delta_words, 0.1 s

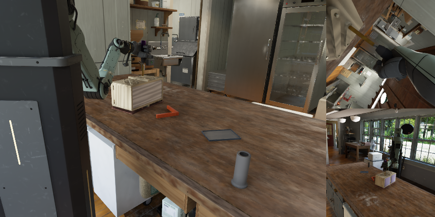R -47 112 1395, 99 8 12, -13 6 99, 0, tips 44 76 123, 27 50 77, 7 48 77, -13 45 71. Base. Camera 425, 1 32 95, 100 -2 0

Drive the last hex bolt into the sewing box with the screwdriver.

R right 1 down 5 tipright 1t499502499i501507493m500503497r500501498
